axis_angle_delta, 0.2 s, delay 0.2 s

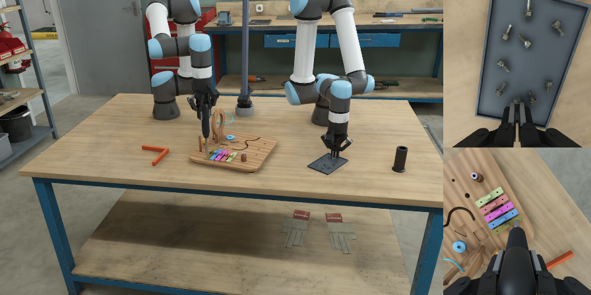R 543 -71 223, -1 -2 -100, 74 -68 1, 30. L 454 443 28, -1 0 -100, -38 -93 0, 3. Camera 1915 318 796, -87 -21 -46, -21 98 -5

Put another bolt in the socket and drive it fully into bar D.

right position: 0.2 -0.1 -0.1; rotation: 0.55 0.83 -0.06 0.3; gripper: 2.1
left position: 0.0 0.0 0.0; gripper: 0.0
